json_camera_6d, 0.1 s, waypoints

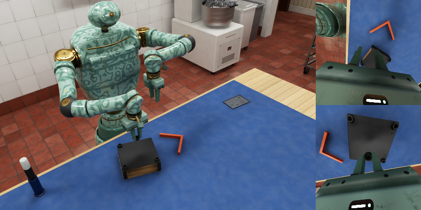R -99 149 1236, 4 81 58, -80 38 -46, 21. L -16 -39 1321, 4 81 58, 59 45 -67, 36. Base. Camera 1008, -5 -81 -59
{"right": {"position": [-0.099, 0.149, 1.236], "rotation": [0.594, 0.449, -0.667, -0.803, 0.376, -0.463], "gripper": 0.021}, "left": {"position": [-0.016, -0.039, 1.321], "rotation": [0.803, -0.376, 0.463, 0.595, 0.448, -0.667], "gripper": 0.036}, "base": [0.000, 0.000, 0.000]}

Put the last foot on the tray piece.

{"right": {"position": [-0.100, 0.150, 1.236], "rotation": [0.595, 0.449, -0.667, -0.802, 0.390, -0.453], "gripper": 0.000}, "left": {"position": [-0.017, -0.038, 1.320], "rotation": [0.803, -0.369, 0.468, 0.595, 0.450, -0.666], "gripper": 0.037}, "base": [0.000, 0.011, 0.000]}
